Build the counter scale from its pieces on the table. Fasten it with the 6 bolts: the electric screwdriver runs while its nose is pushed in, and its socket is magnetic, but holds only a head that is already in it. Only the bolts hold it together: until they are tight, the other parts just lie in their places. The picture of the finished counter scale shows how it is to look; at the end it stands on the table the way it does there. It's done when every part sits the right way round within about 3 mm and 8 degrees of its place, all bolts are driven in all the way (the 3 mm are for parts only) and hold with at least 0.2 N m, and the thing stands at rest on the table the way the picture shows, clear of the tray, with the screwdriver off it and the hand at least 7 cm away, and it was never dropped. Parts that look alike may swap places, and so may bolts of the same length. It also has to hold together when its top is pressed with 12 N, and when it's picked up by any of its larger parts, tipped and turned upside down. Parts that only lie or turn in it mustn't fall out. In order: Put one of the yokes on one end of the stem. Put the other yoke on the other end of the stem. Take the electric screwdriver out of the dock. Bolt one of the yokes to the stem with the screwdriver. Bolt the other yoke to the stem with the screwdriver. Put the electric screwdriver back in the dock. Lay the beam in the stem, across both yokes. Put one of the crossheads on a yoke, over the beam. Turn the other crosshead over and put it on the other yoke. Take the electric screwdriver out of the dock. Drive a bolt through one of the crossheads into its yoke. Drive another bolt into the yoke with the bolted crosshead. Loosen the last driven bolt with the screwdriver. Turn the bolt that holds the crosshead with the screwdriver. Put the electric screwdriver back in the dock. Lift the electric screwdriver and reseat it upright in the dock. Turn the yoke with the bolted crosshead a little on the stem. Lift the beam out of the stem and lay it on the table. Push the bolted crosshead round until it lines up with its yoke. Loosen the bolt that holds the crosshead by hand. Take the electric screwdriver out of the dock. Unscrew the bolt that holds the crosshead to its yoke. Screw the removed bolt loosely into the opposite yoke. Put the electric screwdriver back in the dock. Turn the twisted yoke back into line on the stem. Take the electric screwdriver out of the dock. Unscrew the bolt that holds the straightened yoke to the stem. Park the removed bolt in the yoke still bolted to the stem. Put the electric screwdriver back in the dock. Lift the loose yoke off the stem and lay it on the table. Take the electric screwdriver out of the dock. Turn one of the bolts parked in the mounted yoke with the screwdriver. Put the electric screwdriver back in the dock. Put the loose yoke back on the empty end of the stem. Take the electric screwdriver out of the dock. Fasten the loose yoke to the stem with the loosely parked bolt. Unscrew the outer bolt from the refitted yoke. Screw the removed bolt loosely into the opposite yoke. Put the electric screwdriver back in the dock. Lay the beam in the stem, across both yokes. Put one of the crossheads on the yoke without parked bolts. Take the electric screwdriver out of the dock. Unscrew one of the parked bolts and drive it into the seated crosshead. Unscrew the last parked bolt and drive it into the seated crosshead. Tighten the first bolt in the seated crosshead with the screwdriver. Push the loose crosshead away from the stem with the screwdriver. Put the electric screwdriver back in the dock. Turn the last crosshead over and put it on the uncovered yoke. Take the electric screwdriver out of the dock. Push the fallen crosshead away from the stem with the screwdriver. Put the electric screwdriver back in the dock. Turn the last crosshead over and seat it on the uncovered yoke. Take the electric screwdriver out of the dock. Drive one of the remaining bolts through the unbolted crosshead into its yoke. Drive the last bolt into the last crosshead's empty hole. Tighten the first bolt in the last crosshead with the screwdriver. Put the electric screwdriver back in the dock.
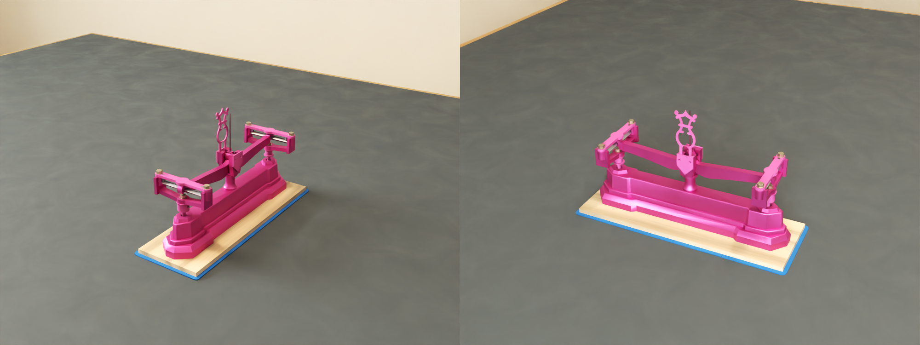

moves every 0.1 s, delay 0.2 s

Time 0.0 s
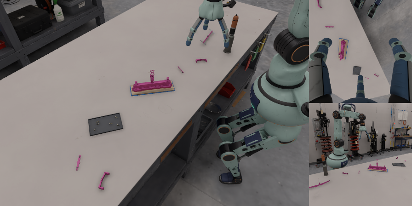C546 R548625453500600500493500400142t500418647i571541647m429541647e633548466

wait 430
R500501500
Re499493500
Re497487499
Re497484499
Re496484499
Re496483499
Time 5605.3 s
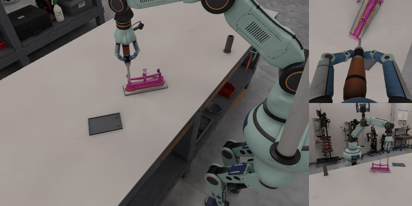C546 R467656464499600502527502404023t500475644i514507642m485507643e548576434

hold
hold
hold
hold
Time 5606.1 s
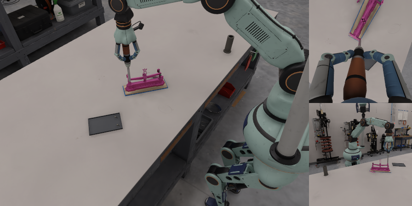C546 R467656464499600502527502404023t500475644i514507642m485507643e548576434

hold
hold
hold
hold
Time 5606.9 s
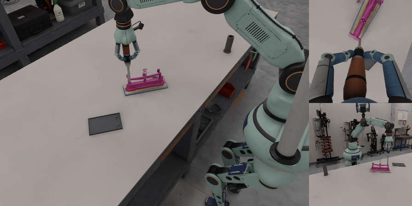C546 R467656464499600502527502404023t500475644i514507642m485507643e548576434

R500503499
R500507500t499528484
R500511500t499528485
R500507500
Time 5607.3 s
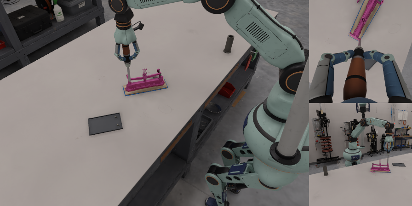C546 R467656463499600502527502404023t500475644i515507642m485507642e548576434

R501500500t499528485
R501498501t499528484
Rt499528484
hold
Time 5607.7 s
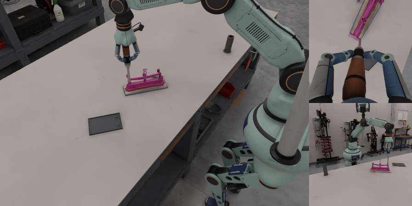C546 R467657464499600502527502404022t500474644i514507642m485507642e548576434

Rt499528484
Rt499528484
hold
hold
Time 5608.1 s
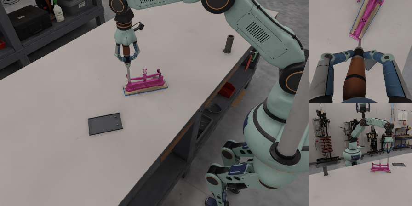C546 R467657464499600502527502404023t500474644i514507642m485507642e548576434

Rt499528484
Rt499528484i483485486
Rt499528484
hold
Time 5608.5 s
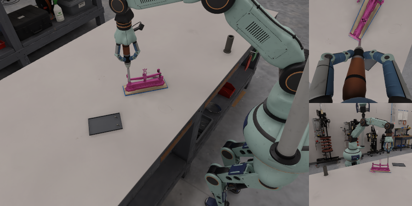C546 R467657464499600502527502404023t500474644i514507642m485507642e548576434

hold
hold
hold
hold
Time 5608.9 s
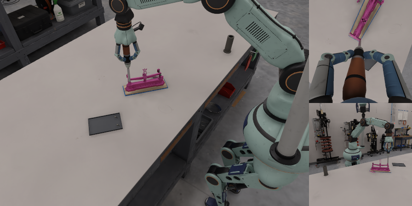C546 R467657464499600502527502404023t500474644i514507642m485507642e548576434

hold
hold
hold
hold
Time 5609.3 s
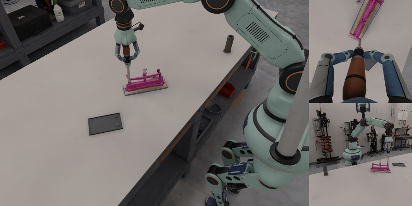C546 R467657464499600502527502404023t500474644i514507642m485507642e548576434

hold
hold
hold
hold
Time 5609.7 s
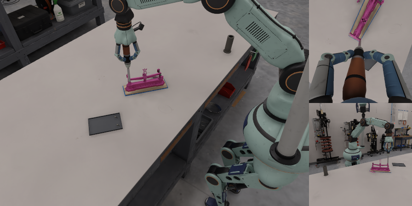C546 R467657464499600502527502404023t500474644i514507642m485507642e548576434

hold
Rt499529484
Rt499529484
Rt499528484
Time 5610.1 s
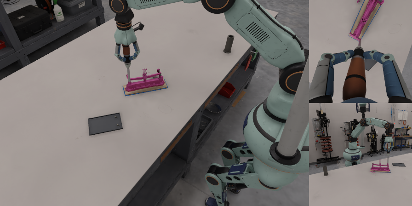C546 R467657464499600502527502404023t500474644i514507642m485507642e548576434

Rt499528484
hold
Rt499529484
Rt499529484
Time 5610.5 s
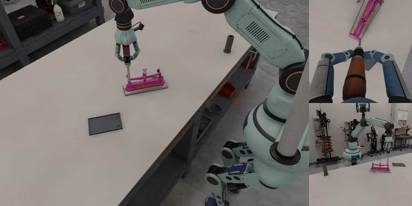C546 R467657464499600502527502404023t500474644i514507642m485507642e548576434

Rt499528484
Rt499528484
hold
Rt499529484
